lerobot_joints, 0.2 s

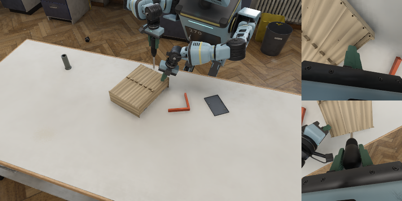R joints 141 32 -85 96 108 -103 70, 500 -140 288, 1 0 -100, -5 -100 0, 36. L joints 132 13 -106 88 98 -57 100, 555 -39 111, 15 -30 -94, -43 84 -34, 0. Torso joints 345. Base. Camera 1453 501 1107, -54 -38 -75, -56 83 -2
{"right_j1.pos": 140.8, "right_j2.pos": 31.9, "right_j3.pos": -85.4, "right_j4.pos": 95.9, "right_j5.pos": 108.0, "right_j6.pos": -102.6, "right_j7.pos": 69.5, "right_grip.pos": 33, "left_j1.pos": 132.1, "left_j2.pos": 13.3, "left_j3.pos": -106.2, "left_j4.pos": 87.7, "left_j5.pos": 98.1, "left_j6.pos": -57.1, "left_j7.pos": 100.1, "left_grip.pos": 0, "t1.pos": 345.4, "forward.pos": 0.0, "left.pos": 0.0, "turn_left.pos": 0.0}

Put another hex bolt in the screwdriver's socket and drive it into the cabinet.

{"right_j1.pos": 140.9, "right_j2.pos": 31.7, "right_j3.pos": -85.3, "right_j4.pos": 95.8, "right_j5.pos": 108.1, "right_j6.pos": -102.7, "right_j7.pos": 69.6, "right_grip.pos": 0, "left_j1.pos": 132.1, "left_j2.pos": 13.3, "left_j3.pos": -106.2, "left_j4.pos": 87.8, "left_j5.pos": 98.1, "left_j6.pos": -57.1, "left_j7.pos": 100.1, "left_grip.pos": 0, "t1.pos": 345.5, "forward.pos": -0.1, "left.pos": 0.1, "turn_left.pos": 0.0}
